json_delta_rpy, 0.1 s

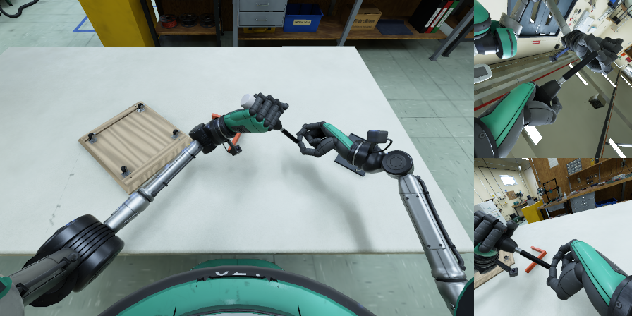R 440 -160 125, 8 83 -55, 100 -5 7, 0, tips 18 40 105, 20 53 107, 7 45 63, -10 43 56, -22 42 51. L 480 -98 260, 62 -63 48, 79 53 -32, 0, tips 35 -64 102, 20 -38 66, 5 -37 67, -9 -33 62, -22 -32 59. Base. Head 0 52. Camera 112 0 561, 54 0 -84, 0 -100 0

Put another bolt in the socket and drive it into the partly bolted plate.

{"left": {"position": {"x": 2.2, "y": 3.1, "z": -3.2}, "rotation": {"roll": 0.2, "pitch": 2.9, "yaw": 3.3}}}
